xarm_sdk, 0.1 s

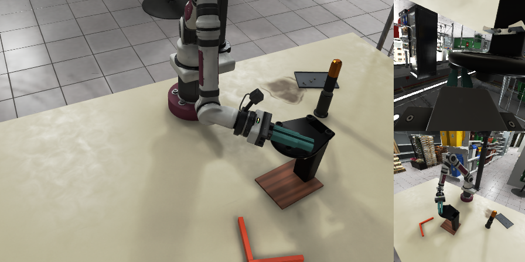R 477 71 223, 64 74 -17, -76 65 0, 6. Camera 937 -445 871, -65 32 -69, 42 91 2
arm.set_servo_cartesian([476.7, 71.3, 222.6, 179.6, 80.1, -131.3])
arm.set_gripper_position(66)

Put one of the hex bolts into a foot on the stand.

arm.set_servo_cartesian([476.7, 71.3, 221.6, 179.9, 80.0, -131.0])
arm.set_gripper_position(59)
